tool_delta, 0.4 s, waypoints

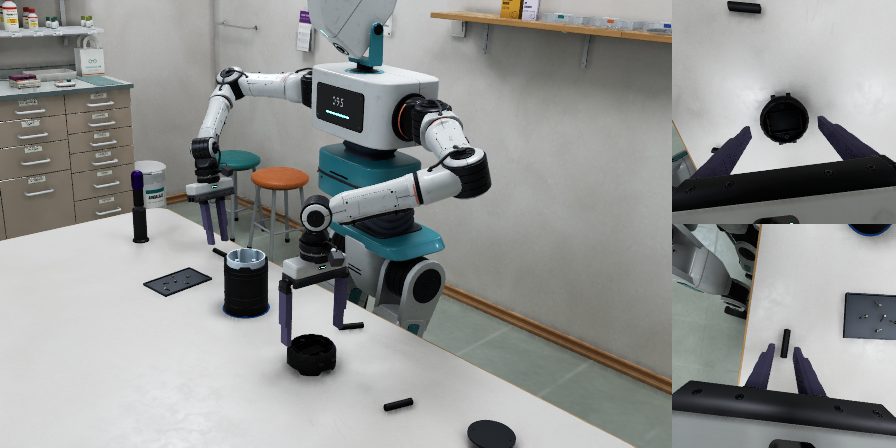R -308 760 1894, 15 98 -16, -73 1 -68, 34. L -21 727 1320, 0 100 -1, -79 -1 -62, 123. Base. Camera 805, 1 35 94, 100 -4 0

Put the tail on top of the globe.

R500500499500500500500 L500500554500500500500 B500500500
